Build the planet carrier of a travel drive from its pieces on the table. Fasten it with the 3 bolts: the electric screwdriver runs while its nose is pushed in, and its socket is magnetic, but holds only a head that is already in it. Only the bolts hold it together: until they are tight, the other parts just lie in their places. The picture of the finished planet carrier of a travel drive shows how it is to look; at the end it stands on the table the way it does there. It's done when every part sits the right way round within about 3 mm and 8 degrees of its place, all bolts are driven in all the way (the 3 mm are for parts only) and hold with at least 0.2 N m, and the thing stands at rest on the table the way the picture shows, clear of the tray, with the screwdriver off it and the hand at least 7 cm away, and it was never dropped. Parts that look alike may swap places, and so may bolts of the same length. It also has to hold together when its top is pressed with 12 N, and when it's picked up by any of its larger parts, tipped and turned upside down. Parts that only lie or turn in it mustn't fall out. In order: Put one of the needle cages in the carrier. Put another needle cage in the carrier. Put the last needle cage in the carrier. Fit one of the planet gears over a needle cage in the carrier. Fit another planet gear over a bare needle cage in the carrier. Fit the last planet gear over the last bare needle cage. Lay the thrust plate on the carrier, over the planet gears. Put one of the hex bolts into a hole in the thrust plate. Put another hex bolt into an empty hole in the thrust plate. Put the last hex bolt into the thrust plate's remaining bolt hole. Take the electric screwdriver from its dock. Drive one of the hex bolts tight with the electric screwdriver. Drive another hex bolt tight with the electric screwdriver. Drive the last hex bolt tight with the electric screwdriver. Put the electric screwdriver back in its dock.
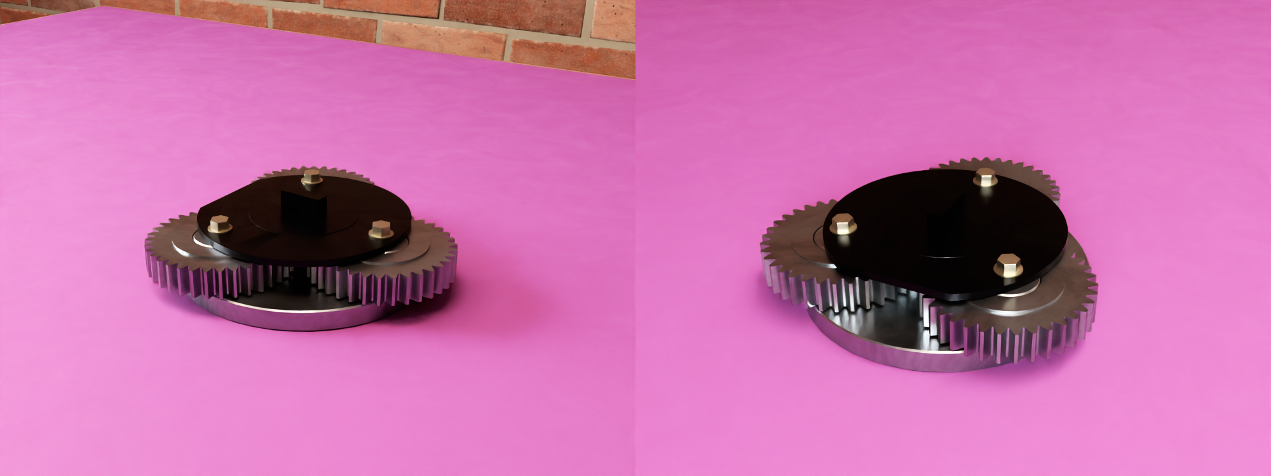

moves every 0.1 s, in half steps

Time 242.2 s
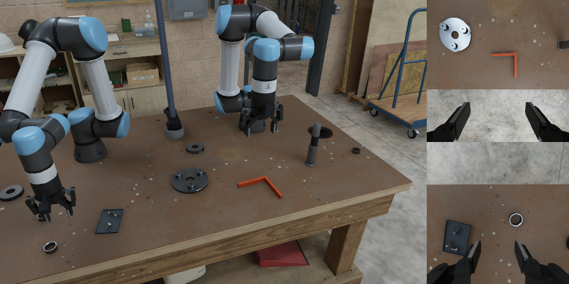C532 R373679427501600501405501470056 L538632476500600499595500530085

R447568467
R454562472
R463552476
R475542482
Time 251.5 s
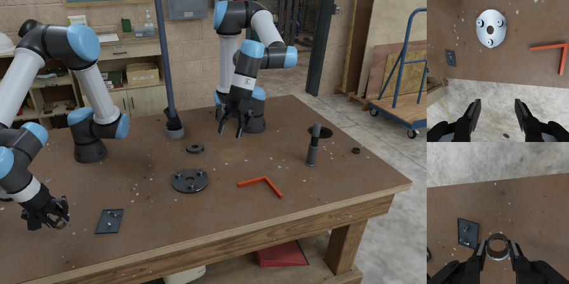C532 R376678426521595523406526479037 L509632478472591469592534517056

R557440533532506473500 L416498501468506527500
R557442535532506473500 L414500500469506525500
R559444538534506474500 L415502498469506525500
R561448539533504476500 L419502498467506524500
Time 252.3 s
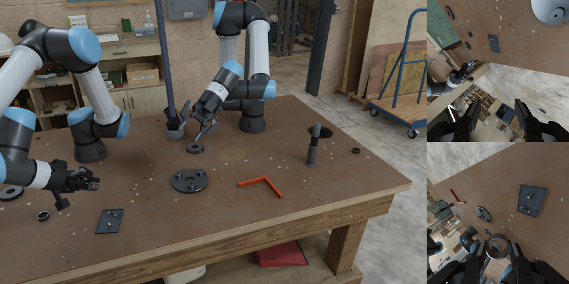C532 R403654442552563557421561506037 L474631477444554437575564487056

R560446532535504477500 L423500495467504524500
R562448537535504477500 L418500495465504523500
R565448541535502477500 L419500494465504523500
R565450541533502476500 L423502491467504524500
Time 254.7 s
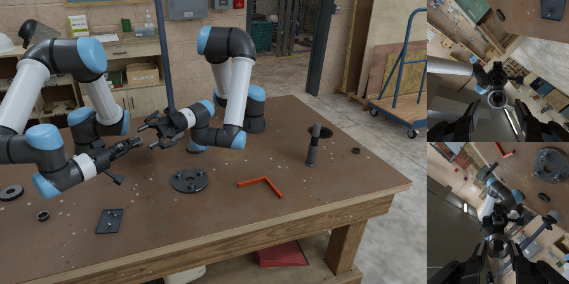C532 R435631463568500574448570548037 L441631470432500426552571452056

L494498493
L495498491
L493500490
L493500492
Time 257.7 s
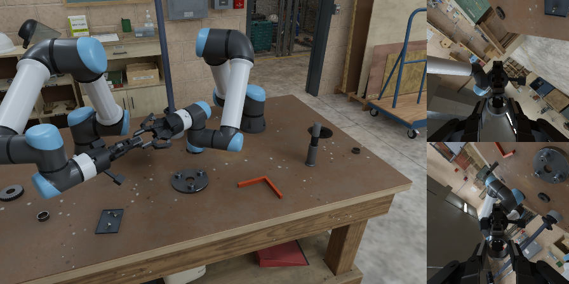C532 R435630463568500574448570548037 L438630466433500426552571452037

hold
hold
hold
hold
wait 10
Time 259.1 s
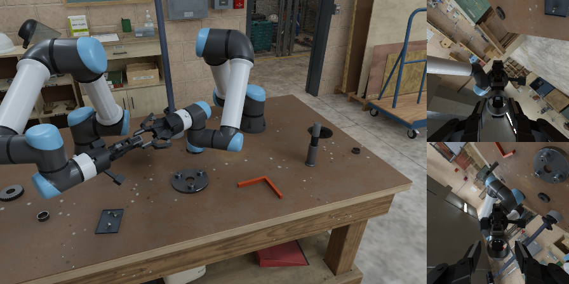C532 R435630463568500574448570548056 L438630466433500426552571452037

R497500497 L501500503
R491500491 L506500505
R483500484 L514502513502500496500
R477498474 L522508523507500494500
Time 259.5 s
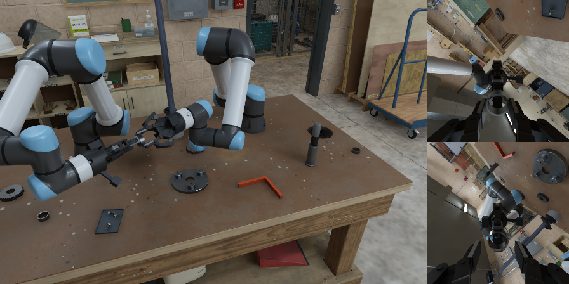C532 R432630461568500574448570548056 L440631469433502426553570453037

R472500476493500506500 L531518532517500488500
R468502483482500516500 L540530536524500480500
R470504493476500524500 L542538537529500476500
R476506500473500525500 L540544534530498474500
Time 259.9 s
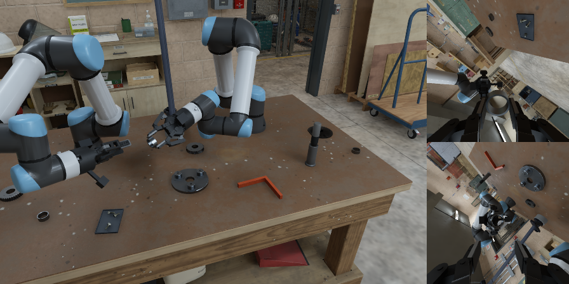C532 R426631457567517572439569539056 L449638476434523428563569465037

R480504504472500527500 L538546528530498474500
R481502502470500528500 L535548525531498475500
R481500502470500528500 L534550522531498475500
R481502507470500526500 L535552519530496474500
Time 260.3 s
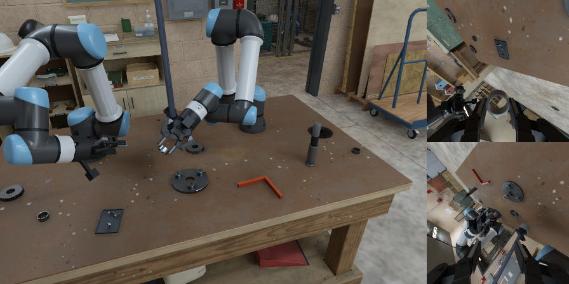C532 R421632458561544566427563525056 L456649481442549435575563480037

R481502507470500526500 L535552519530496474500
R480500504472500527500 L532550521530498474500
R479500503472500527500 L529552522530498474500
R480502506470500528500 L530554525528496473500
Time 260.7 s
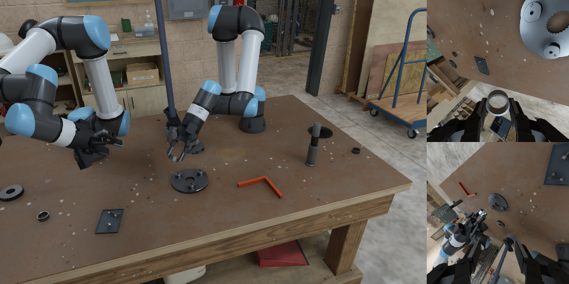C532 R417632459550567555416552513056 L463661486454572447586551494037

R481502507470500526500 L529554522527496475500
R481500507470500526500 L528556522529496476500
R480502504470500526500 L526558516530496474500
R480502504470500526500 L523558513528496473500
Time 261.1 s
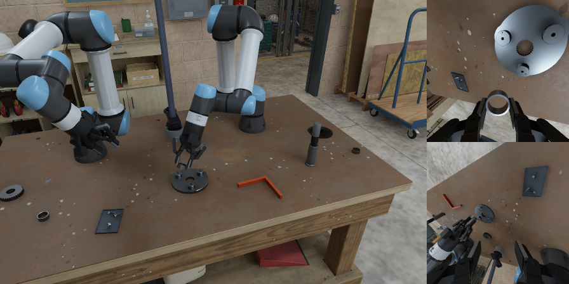C532 R413633460536585538407537504056 L469673490471588463594534506037

R480504506471500529500 L521562512528496473500
R480504506472500527500 L518558513525496474500
R480502506470498526500 L517556510524496476500
R480502506470500526500 L514548504523496480500
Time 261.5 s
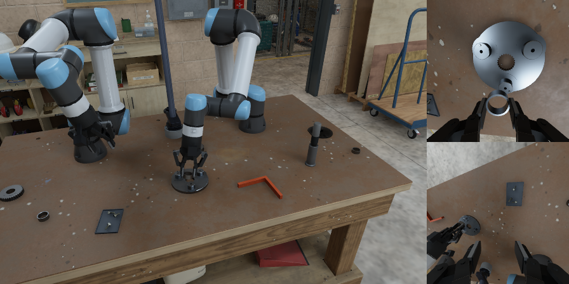C532 R408633461518596519402519498056 L473686492488597481598515513037

R481500507472500527500 L510540502518498484500
R483500508473500525500 L505526503512500488500
R488498508478500519500 L502512501505500494500
R491500505487500514500
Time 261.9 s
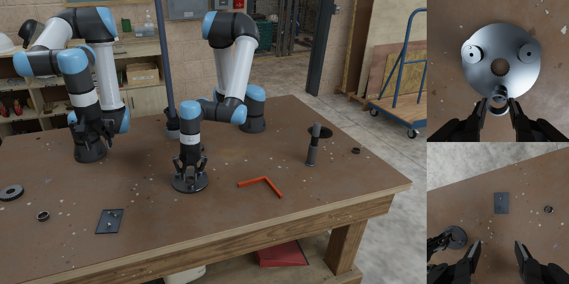C532 R405633462503600503400503497056 L474691492495599488599506514037

R495500502494498508500
R499500502497498503500
L500500500
hold
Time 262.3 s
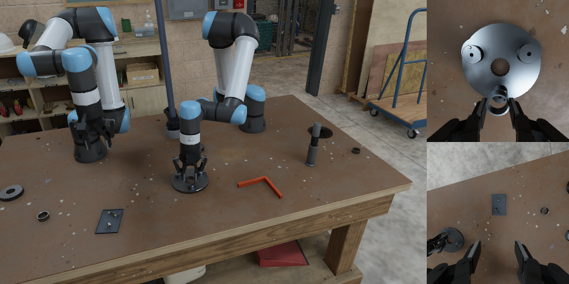C532 R405633462500600500400500496056 L474691492495599488599506514037

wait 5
L502502501
L504506500498498499500
L506508501499496497500
L504510502
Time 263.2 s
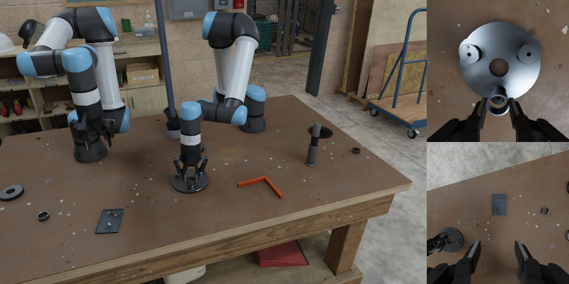C532 R405633462500600500400500496056 L475692492496599487599506516037

L500510500
L499510497
L501508498
L501504498502500501500
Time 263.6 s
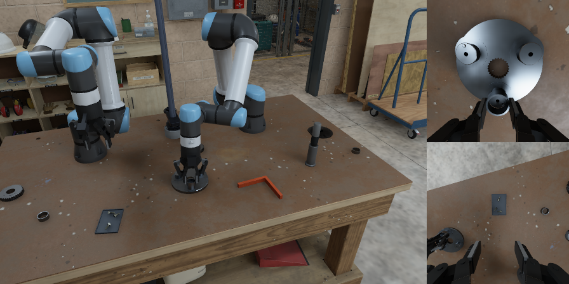C532 R405633462500600500400500496056 L475694492497599488599505516037

L501502498504500500500
L501504498508500497500
L501506498511500496500
L501506498511500496500
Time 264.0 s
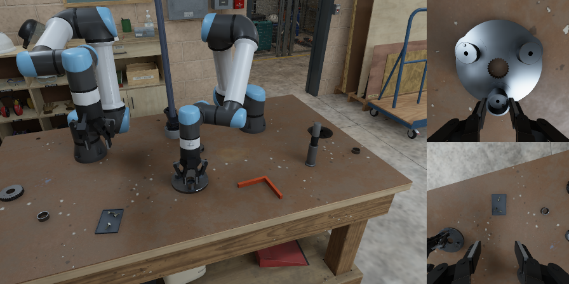C532 R405633462500600500400500496056 L475695492498600493599503516037

L501506498511500496500
L501508498508500497500
L501510498
L501510498
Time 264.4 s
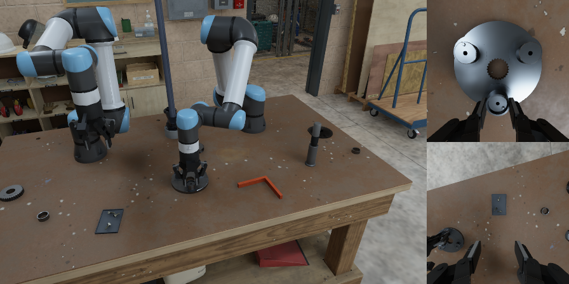C532 R405633462500600500400500496056 L475696492500600499599501516037

L500510500
L500510500500500500500
L503508499
hold
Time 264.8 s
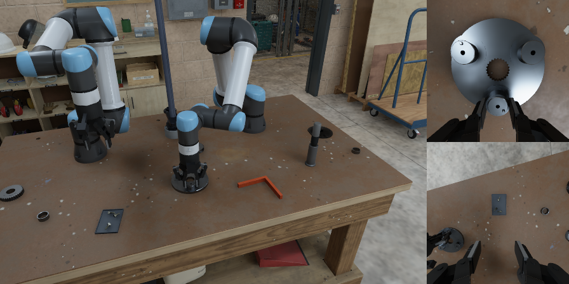C532 R405633462500600500400500496056 L475698492500600499599501516037

hold
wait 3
L502504501500500500515
hold
hold
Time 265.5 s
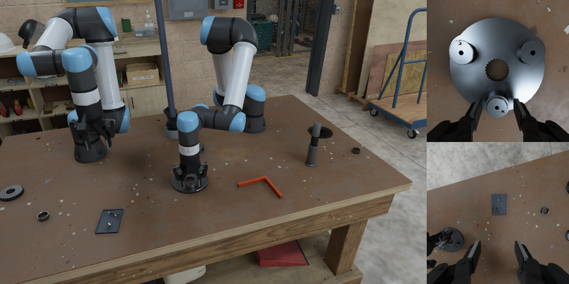C532 R405633462500600500400500496056 L475699492500600499599501516052

hold
hold
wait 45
L500494500
L500484500500500500504
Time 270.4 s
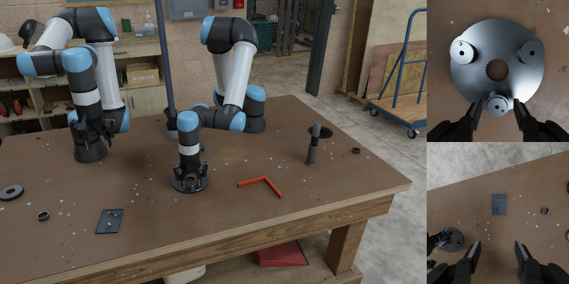C532 R405633462500600500400500496056 L475698492500600499599501516053

L504472500
L512464503500498500500
L535464514501492498500
L563466527500486500500
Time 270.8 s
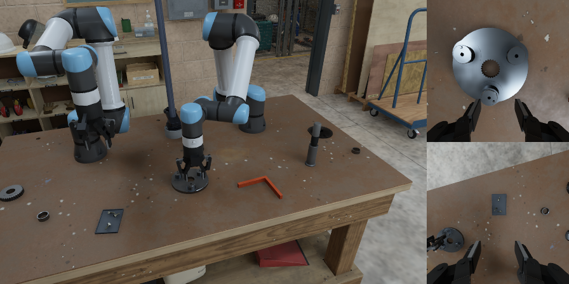C532 R405633462501600500400501496056 L481690494500600499598500520056

L584474541502480501500
L594482550502478501500
L596488549501478498500
L595492546501478498500
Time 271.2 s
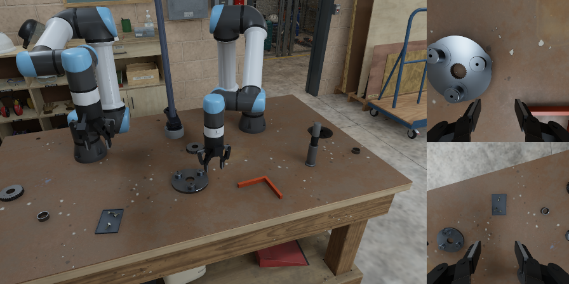C532 R404633462501600500400501496056 L501686504499600499593501536056

L593492547501476498500
L592494549501476498500
L594496550503478499500
L595500553503478499500
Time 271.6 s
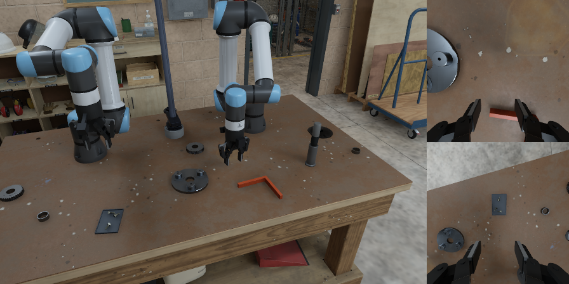C532 R405633462501600500400501496056 L521685514499600499586502551056

L596498555501478498500
L592496558501478498500
L590496557503478499500
L590498553503476499500
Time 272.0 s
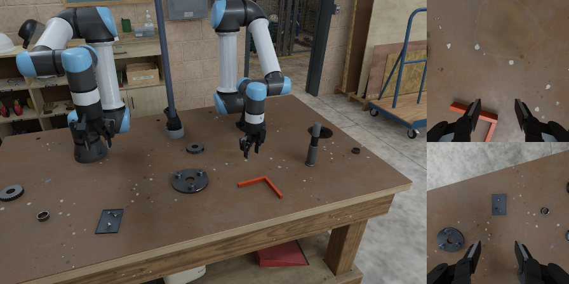C532 R404633462501600500400501496056 L541685527499600499576502565056

L590500553502476496500
L589502556502478496500
L590500559503478499500
L591496560503476499500
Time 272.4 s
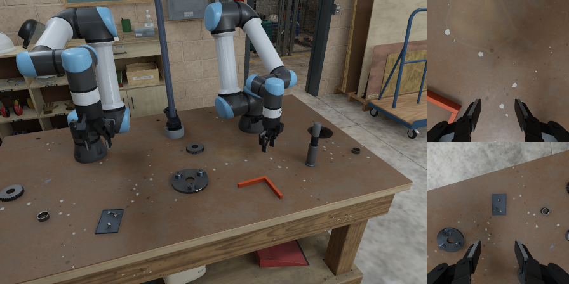C532 R405633462501600500400501496056 L560685539499600499564502577056

L592496562501476498500
L594500563502478496500
L593502561503478497500
L596500560503478499500
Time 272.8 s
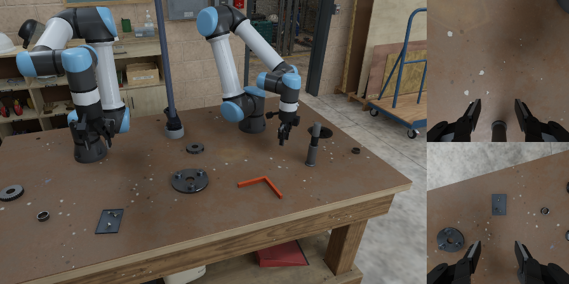C532 R404633462501600500400501496056 L581685552499600499550501587056

L598498554501478498500
L598498550501476498500
L601502544503476497500
L602506536503478497500
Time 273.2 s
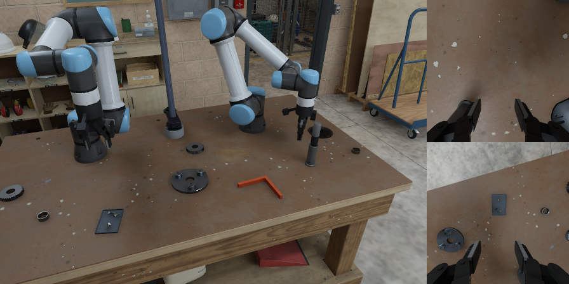C532 R405633462501600500400501496056 L602685563500600499534501594056

L604506533503478499500
L608506534501478498500
L608510528501478498500
L614516520501476498500
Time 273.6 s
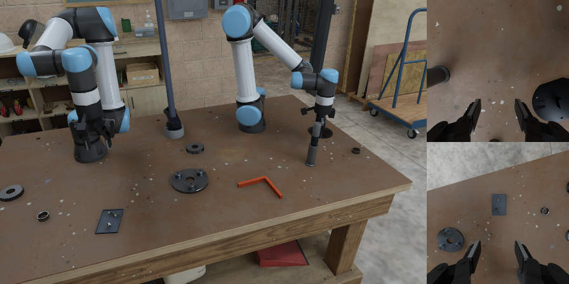C532 R404633462501600500400501496056 L625687569499600499517501598056

L609516506501476498500
L606514494502478496500
L603510482502478496500
L601508472501478498500
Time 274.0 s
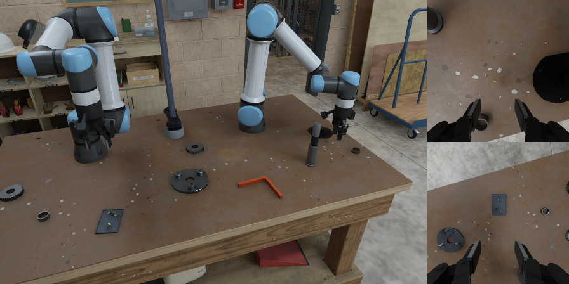C532 R405633462501600500400501496056 L648689567500600500500500600056

L591510465499480497500
L579516462499482497500
L563516463499484497500
L549516465498488499500
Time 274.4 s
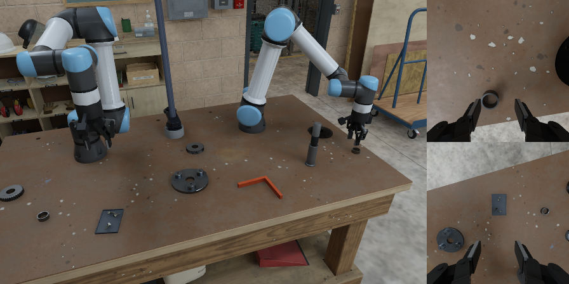C532 R405633462500600500400500496056 L664692560500600500487500599056

L534514474498492499500
L518512484
L509506491499498497500
hold
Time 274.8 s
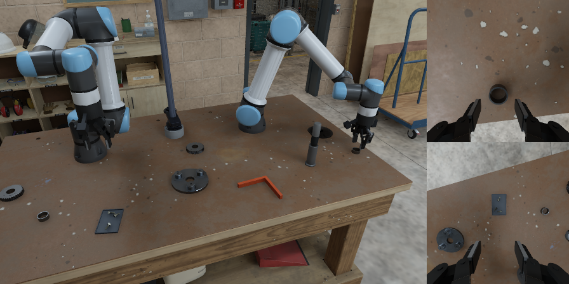C532 R405633462500600500400500496056 L667694557500600500484500599056

hold
L500500500500500500500
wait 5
L500502500
L500504500
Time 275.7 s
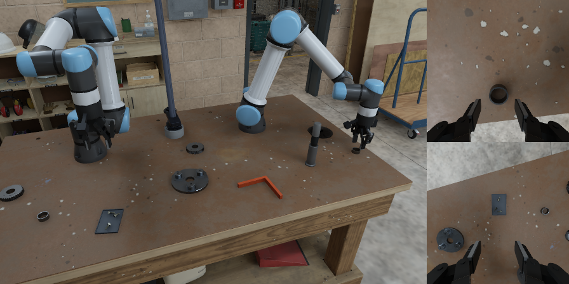C532 R405633462500600500400500496056 L667695557500600500484500599056

L499508502
L499512502
L499514502
L499514502
